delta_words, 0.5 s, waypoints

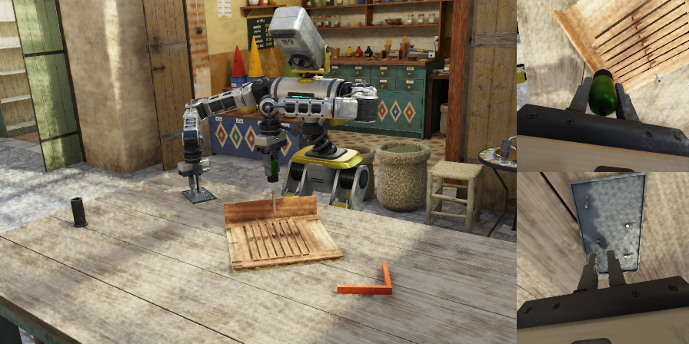R -280 643 1821, 0 100 0, 84 0 55, 15. L 15 483 1522, 0 100 -1, -60 -1 -80, 36. Base. Camera 677, -2 30 95, 100 6 0

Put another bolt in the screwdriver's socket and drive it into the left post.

R left 5 down 16 away 7 ccw 3 close 4 L up 1 tipaway 0 close 10 B500500500
